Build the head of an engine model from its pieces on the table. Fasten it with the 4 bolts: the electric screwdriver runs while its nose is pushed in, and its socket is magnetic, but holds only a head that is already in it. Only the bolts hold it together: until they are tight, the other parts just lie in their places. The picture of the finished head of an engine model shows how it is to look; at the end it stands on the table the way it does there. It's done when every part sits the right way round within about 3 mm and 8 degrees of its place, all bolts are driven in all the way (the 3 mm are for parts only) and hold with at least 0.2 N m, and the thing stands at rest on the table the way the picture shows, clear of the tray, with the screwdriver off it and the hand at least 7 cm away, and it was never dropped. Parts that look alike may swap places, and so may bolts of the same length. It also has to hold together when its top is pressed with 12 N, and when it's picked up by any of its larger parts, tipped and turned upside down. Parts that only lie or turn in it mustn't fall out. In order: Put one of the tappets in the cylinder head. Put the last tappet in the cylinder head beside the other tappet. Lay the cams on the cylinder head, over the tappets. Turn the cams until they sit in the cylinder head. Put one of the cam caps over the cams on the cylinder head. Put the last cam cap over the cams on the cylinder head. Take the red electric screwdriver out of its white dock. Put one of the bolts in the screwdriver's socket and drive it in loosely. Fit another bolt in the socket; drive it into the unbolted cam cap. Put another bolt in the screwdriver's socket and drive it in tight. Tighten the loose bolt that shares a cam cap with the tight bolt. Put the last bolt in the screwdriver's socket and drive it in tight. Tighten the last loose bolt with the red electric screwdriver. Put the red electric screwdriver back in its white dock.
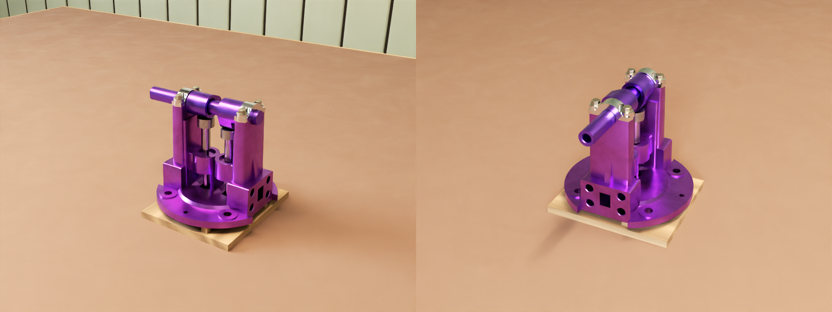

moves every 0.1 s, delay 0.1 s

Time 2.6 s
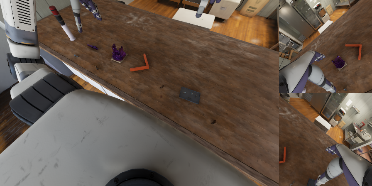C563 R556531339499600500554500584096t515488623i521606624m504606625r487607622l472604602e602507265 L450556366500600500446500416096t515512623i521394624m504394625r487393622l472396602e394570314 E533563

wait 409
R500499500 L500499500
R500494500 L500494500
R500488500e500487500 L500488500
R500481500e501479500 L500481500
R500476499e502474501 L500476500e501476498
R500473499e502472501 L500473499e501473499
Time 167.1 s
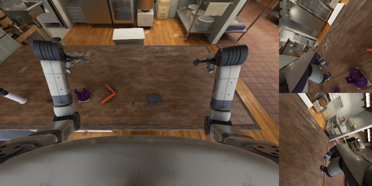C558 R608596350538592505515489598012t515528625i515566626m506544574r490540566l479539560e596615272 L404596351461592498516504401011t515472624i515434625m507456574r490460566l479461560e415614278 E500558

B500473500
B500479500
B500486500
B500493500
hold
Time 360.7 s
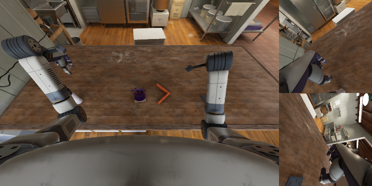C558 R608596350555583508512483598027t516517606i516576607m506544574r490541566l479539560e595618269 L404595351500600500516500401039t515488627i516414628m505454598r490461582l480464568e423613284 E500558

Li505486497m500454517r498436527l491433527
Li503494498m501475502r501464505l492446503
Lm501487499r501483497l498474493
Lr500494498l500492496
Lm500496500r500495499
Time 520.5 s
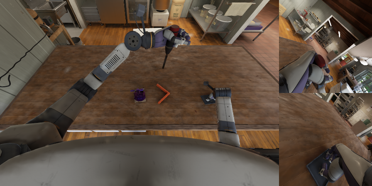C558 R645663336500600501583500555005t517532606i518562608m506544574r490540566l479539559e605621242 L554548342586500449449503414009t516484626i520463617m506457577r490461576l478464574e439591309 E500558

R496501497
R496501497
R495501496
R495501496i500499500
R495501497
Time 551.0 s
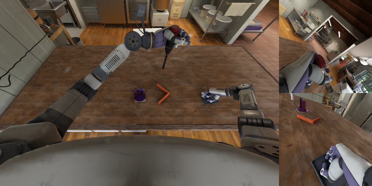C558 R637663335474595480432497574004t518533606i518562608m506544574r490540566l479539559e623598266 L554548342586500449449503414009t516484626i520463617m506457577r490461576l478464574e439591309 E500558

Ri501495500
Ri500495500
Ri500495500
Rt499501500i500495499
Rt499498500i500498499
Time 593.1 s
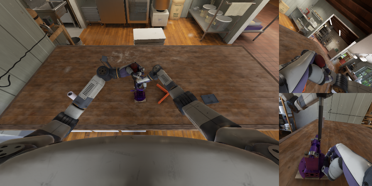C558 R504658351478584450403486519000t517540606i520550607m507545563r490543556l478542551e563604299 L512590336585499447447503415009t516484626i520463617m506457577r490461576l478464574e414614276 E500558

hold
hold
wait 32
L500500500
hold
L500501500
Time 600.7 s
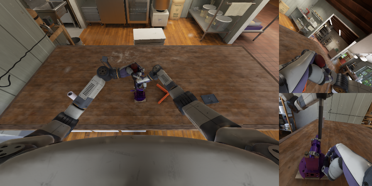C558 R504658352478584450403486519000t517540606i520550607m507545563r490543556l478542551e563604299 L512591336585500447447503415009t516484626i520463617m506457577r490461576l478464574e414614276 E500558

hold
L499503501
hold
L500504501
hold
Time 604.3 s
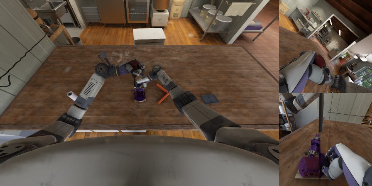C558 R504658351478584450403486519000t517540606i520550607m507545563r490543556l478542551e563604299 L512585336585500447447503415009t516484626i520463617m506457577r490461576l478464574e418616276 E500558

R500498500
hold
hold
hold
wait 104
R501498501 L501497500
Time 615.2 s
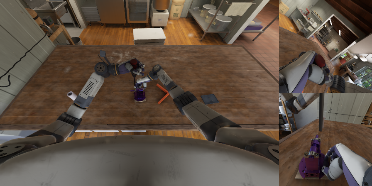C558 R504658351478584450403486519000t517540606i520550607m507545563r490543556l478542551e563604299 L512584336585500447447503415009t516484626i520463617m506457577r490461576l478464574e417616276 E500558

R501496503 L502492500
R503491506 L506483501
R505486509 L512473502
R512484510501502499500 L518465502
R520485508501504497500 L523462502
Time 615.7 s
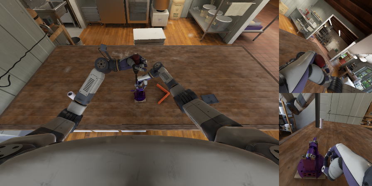C558 R506653355478584450403486519000t517540606i520550607m507545563r490543556l478542551e564602301 L516576337585500447447503415009t516484626i520463617m506457577r490461576l478464574e418614280 E500558

R531486503501507494500 L527461502
R540487499502510493500 L531461503
R547489496503512492500 L533464504
R550490493503512492500 L535468504
R549492491503512492500 L536471504
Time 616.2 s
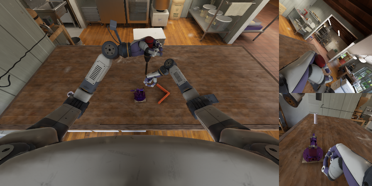C558 R523647355480588456406495533000t517540606i520550607m507545563r490543556l478542551e580607294 L530557339585500447447503415009t516484626i520463617m506457577r490461576l478464574e427605295 E500558

R550494491503513492500 L539474504e521475525
R550496491503513492500 L538481504e517475522
R550498491503512492500 L534491503e518484515
R550499490503512493500 L526499503500499500500e516493508
R549499489504513494500 L515503502
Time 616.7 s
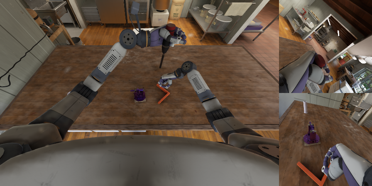C558 R553644351485593467418507556000t517540606i520550607m507545563r490543556l478542551e601609279 L551546341585500447447503415009t516484626i520463617m506457577r490461576l478464573e439594307 E500558

R550500489504513493500 L506503501
R550501489504513493500
R549503490504513494500
R549504489504513494500
R550505488504514495500
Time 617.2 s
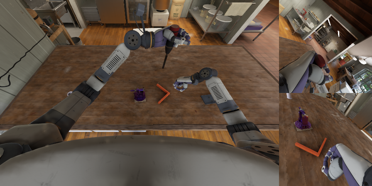C558 R580645345489597478435510575000t517540606i520550607m507545563r490543556l478542551e617606262 L554547341585499447448503415009t516484626i520463617m506457577r490461576l478464573e442594307 E500558

R548506488504514495500
R549507489505513495500
R549508489505513495500
R548509489505514495500
R548510488505514496500
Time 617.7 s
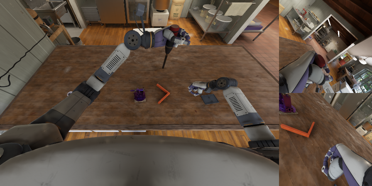C558 R605648340493599487455509589000t517540606i520550607m507545563r490543556l478542551e627601244 L554547341585499448448503415009t516484626i520463617m506457577r490461576l478464573e442594307 E500558

R548512488505514496500
R547515489505514496500
R541517491505513497500
R533518492504510497500
R521516495503506498500
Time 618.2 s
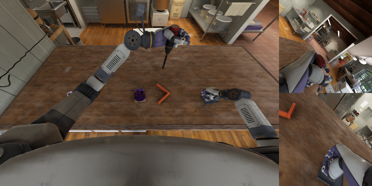C558 R631657334498600498481501598000t517540606i520550607m507545563r490543556l478542551e629599232 L554547341585499448448503415009t516484626i520463617m506457577r490461576l478464573e442594307 E500558

R509511498501503499500
R502506499
hold
hold
hold
hold
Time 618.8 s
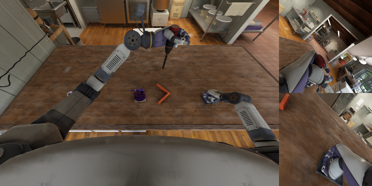C558 R635661333499600500485500599000t517540606i520550607m507545563r490543556l478542551e628601230 L554547341585499448448503415009t516484626i520463617m506457577r490461576l478464573e442594307 E500558

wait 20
R500502500501500500500
R500504500
R500506500
R500505500
R500503500
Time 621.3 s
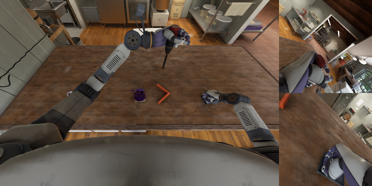C558 R635663333499600500485499599000t517540606i520550607m507545563r490543556l478542551e627601230 L554547341585499448448503415009t516484626i520463617m506457577r490461576l478464573e442594307 E500558

R500502500
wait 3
R499501499
R498501499
R497501499
R494501499
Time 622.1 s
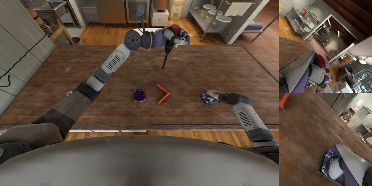C558 R635663333499600501485499599000t517540606i520550607m507545563r490543556l478542551e627602230 L554547341585499448448503415009t516484626i520463617m506457577r490461576l478464573e442594307 E500558

R492501499
R490501498
R486501497
R482502496
R479503496
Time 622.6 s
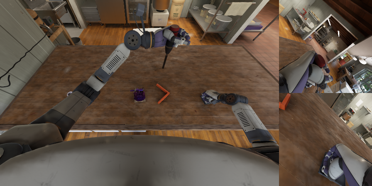C558 R632662333500600501486499599000t517540606i520550607m507545563r490543556l478542551e626602229 L554547341585500448448503415009t516484626i520463617m506457577r490461576l478464573e441594307 E500558

R478502496
R478502496
R478501496
R479501496
R478501496
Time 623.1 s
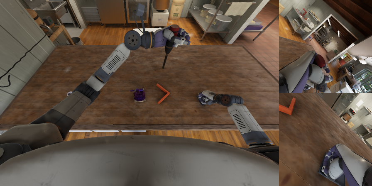C558 R624662332500600501486499599000t517540606i520550607m507545563r490543556l478542551e625603227 L554547341585499448448503415009t516484626i520463617m506457577r490461576l478464573e441594307 E500558

R479501496500500500500
R479501497
R478501497
R478501496
R479501496
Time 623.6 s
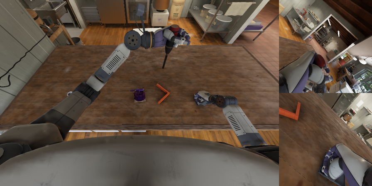C558 R616662331500600501486499599000t517541606i520550607m507545563r490543556l478542551e622606225 L554547341585500448448503415009t516484626i520463617m506457577r490461576l478464573e441594307 E500558

R479501496
R478501496
R482501497
R484501498
R486501498
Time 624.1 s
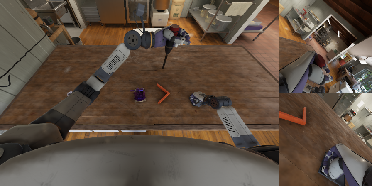C558 R608662330500600501486499599000t517541606i520550607m507545563r490543556l478542551e620608224 L554547341585499448448503415009t516484626i520463617m506457577r490461576l478464573e442594307 E500558

R487501498
R490501498
R492500498
hold
hold
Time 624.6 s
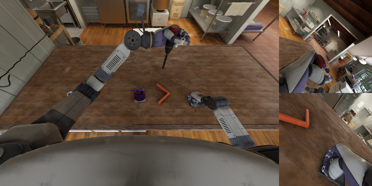C558 R604662329500600501486499599000t517541606i520550607m507545563r490543556l478542551e618610223 L554547341585499448448503415009t516484626i520463617m506457577r490461576l478464573e442594307 E500558

hold
hold
Re517484504
hold
hold
hold
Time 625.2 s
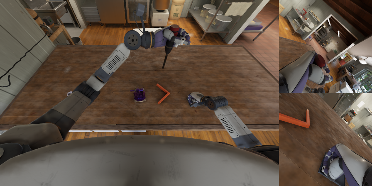C558 R604662329500600501486499599000t517541606i520550607m507545563r490543556l478542551e622606224 L554547341585499448448503415009t516484626i520463617m506457577r490461576l478464573e442594307 E500558

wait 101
R497498500
R497495500
R498491500499497500500t501509494i501493494m500500501r500500501l500499501
R500488500499494500500t501501498i500501498m500499506r500499505l500498504
R502489502498490501500t501494500i499509500m499501508l501497506
R505492503496486501500t500492501i498511501m499499509r500497507l501498506
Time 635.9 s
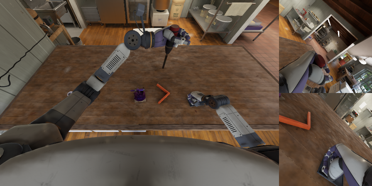C558 R603660329500600500483500599000t517541606i520550607m507545563r490543557l478541551e625603225 L554547341585499448448503415009t516484626i520463617m506457577r490461576l478464573e442594307 E500558

R506494503496484502500m500500506r500498506l500499505
R506495503496483502500i499504501m500500502l500500503
R506496503496483503500m500500502
R506497503496483503500
R507498503496483503500
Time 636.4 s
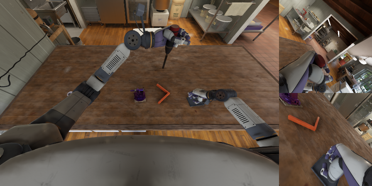C558 R606656330497600492454506588004t517533606i518561608m506544573r490540566l479539559e633594234 L554547341585499448448503415009t516484626i520463617m506457577r490461576l478464573e442594307 E500558

R507498504496483503500
R507498504496483503500
R506499504496483504500
R506500503496483504500
R507500504496483504500
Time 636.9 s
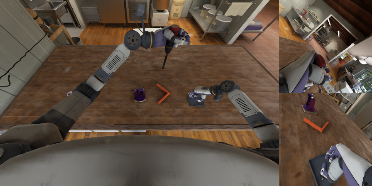C558 R609655331496599484430508571004t517533606i518561608m506544575r490540566l479539559e632594245 L554547341585499448448503415009t516484626i520463617m506457577r490461576l478464573e442594307 E500558

R507501504496484505500
R507502503496484505500
R506502503497483505500
R506502503497483505500
R505503503497484505500
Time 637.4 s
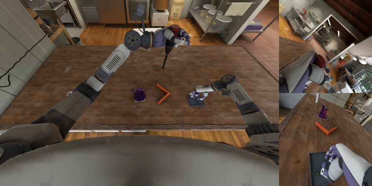C558 R613656333493597475410504543004t517533606i518561608m506544575r490540566l479539559e627596259 L554547341585499448448503415009t516484626i520463617m506457577r490461576l478464573e442594307 E500558

R505505502497485505500
R504507502497487504500
R502509501498491503500
R501508500499495501500
R501507499
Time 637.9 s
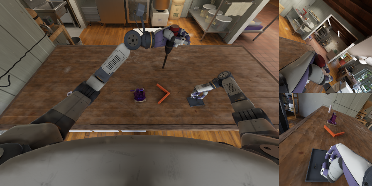C558 R615659334491595469402497519004t517533606i518561608m506544575r490540566l479539559e620595274 L554547341585499448448503415009t516484626i520463617m506457577r490461576l478464573e442594307 E500558

R500504500
hold
hold
hold
hold
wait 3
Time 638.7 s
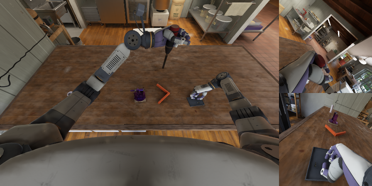C558 R616661334492594468402497518004t517533606i518561608m506544575r490540566l479539559e619595275 L554547341585499448448503415009t516484626i520463617m506457577r490461576l478464573e442594307 E500558

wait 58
R502502500500502501500
R504503500500504501500
R505503501500505500500
R505504500500505500500
R503503500500503500500
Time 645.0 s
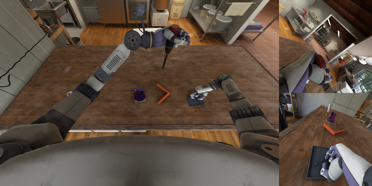C558 R617662334489594469403497523004t517533606i518561608m506544575r490540566l479539559e619595275 L554547341585499448448503415009t516484626i520463617m506457577r490461576l478464573e442594307 E500558

R501502500
R500502500
R500503500
hold
hold
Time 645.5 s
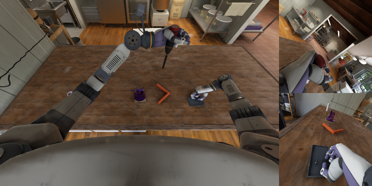C558 R618663335489594469403497525004t518534606i518561608m506544575r490540566l479539559e619596276 L554547341585499448448503415009t516484626i520463617m506457577r490461576l478464573e442594307 E500558

hold
Rt499499501
R500501499
hold
Rt499498502
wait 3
R500502500e491508502
Rt499498501
hold
hold
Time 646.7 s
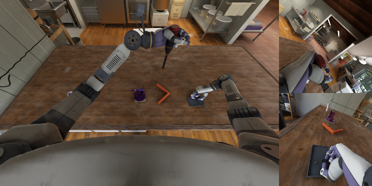C558 R618663335489594469403497525004t518533606i518561608m506544575r490540566l479539559e617597276 L554547341585499448448503415009t516484626i520463617m506457577r490461576l478464573e442594307 E500558

hold
Rt499504501i500495500
Rt500504500
Ri500495500
Rt500502500i501495500
Ri501495500
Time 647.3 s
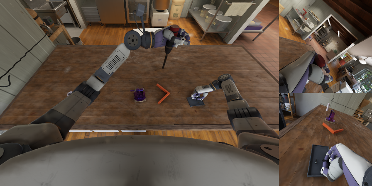C558 R618663335489594469403497525000t518536606i518557608m506544575r490540566l479539559e617597276 L554547341585499448448503415009t516484626i520463617m506457577r490461576l478464573e442594307 E500558

Rt500496501i501495500
Rt500500499i500498499m500500499
Rt500503498i500496497m500500497r500500497l500500498
Rt500505499
Rm500500497r500500497l501500497
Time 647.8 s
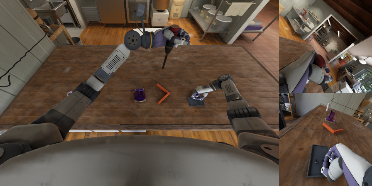C558 R618663335489594469403497525000t518538605i519551607m506544573r490540564l479539559e617598276 L554547341585499448448503415009t516484626i520463617m506457577r490461576l478464573e442594307 E500558

Rm500500497r500500497
Ri501497498m500500497l501501497
Ri501496498m500500497r500500497
Rm500500497r500500497l500500498
Rt500503499m500500497r500501497l500500498
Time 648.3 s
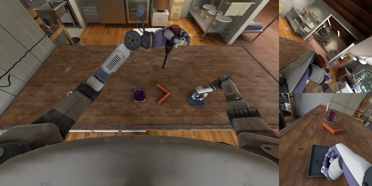C558 R618663335489594469403497525000t518538605i520551607m506544568r490540560l480540555e617598276 L554547341585499448448503415009t516484626i520463617m506457577r490461576l478464573e442594307 E500558

Rm500500497l500500498
Rm500500497r500501498
Rm500500497r500501498l500501499
Rm500501498l500501499
Rr500501499
R499499499i500497499r499502500l500501499
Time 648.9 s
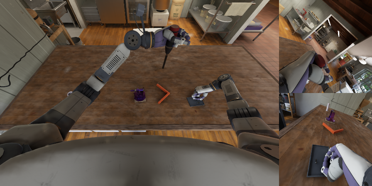C558 R618663335489594469403497525000t518538605i520551607m506544563r490541557l479540552e617598276 L554547341585499448448503415009t516484626i520463617m506457577r490461576l478464573e442594307 E500558

R499495499t500502499i500498499m500500501r500501501l500501500
R500492500m500500502r500500502l500500501
R500490500t500501499i500499499m500499503r500499502l500499502
R500490499t500501500m500499504r500499503l500499503
R501490499
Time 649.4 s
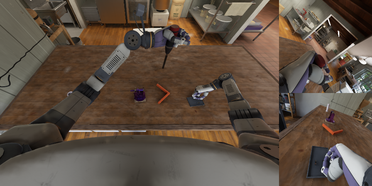C558 R618660335489594469403497525000t518538606i519551607m506544565r490542558l479541552e618598275 L554547341585499448448503415009t516484626i520463617m506457577r490461576l478464573e442594307 E500558

R500493500i500499500m500500503r500499502l500500502
Rr500500502
Rm500500502l501499501
Rm500500502l501499501
hold
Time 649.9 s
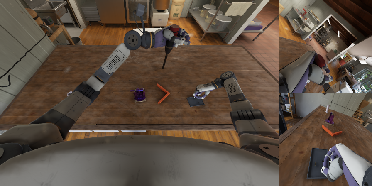C558 R618657334489594469403497525000t518538606i519551608m506543569r490541562l479540556e619597274 L554547341585499448448503415009t516484626i520463617m506457577r490461576l478464573e442594307 E500558

Rr500499501l500500501
hold
Rm500500501
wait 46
R499498500500501501500
R498495500499502502500
R495490501498504504500
R490484503498508508500
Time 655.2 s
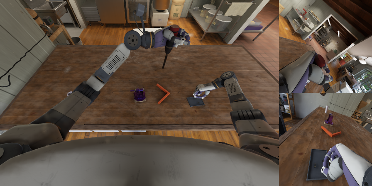C558 R617656335486594468404495527000t518538606i519551608m507543571r490540563l479540557e619597273 L554547341585499448448503415009t516484626i520463617m506457577r490461576l478464573e442594307 E500558

R484482505497510511500
R481483505496511513500
R479484506495512513500
R478486507494512513500
R477488507493511513500
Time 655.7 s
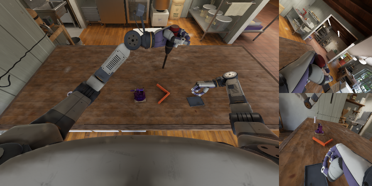C558 R607647337461586467414478546000t518538606i519551608m507543571r490540563l479540557e618600272 L554547341585499448448503415009t516484626i520463617m506457577r490461576l478464573e442594307 E500558

R475489507493511513500
R475490507492511513500
R475491507492510513500
R475492507492510513500
R474494507491510513500
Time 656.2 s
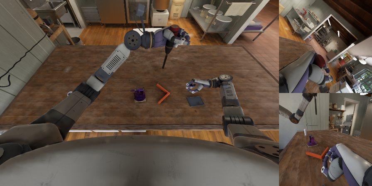C558 R594641341438571466430468564000t518538606i519551608m507543571r490540563l479540557e613606270 L554547341585499448448503415009t516484626i520463617m506457577r490461576l478464573e442594307 E500558

R475494507490509513500
R474494506490508513500
R473494506490508513500
R473496505489507513500
R473495505489506513500
